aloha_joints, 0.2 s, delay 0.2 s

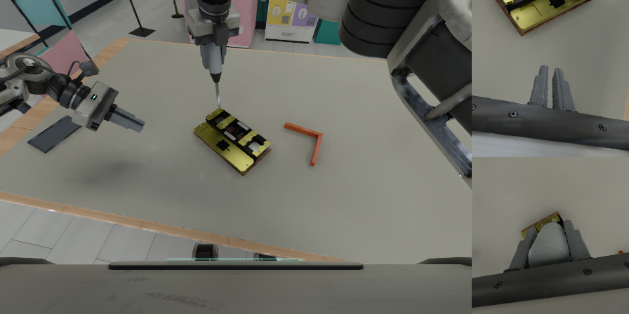R joints 101 -8 -102 40 -77 76 -162, 595 63 212, 22 13 -97, 49 -87 -1, 37. L joints 54 67 -59 89 -59 75 -79, 440 270 117, 0 -71 -71, -100 0 1, 8. Torso joints 364. Base. Head 0 57. Camera 110 0 464, 55 0 -84, 0 -100 0
[0.934, 1.170, -1.034, 1.552, -1.034, 1.302, -1.379, 0.07, 1.758, -0.140, -1.773, 0.695, -1.352, 1.318, -2.831, 0.34, 0.364, 0.000, 0.000, 0.000, 0.000, 0.994]

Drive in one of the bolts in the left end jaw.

[0.934, 1.171, -1.034, 1.553, -1.035, 1.301, -1.379, 0.08, 1.744, -0.154, -1.779, 0.697, -1.360, 1.305, -2.814, 0.20, 0.364, 0.000, 0.000, 0.000, 0.000, 0.994]
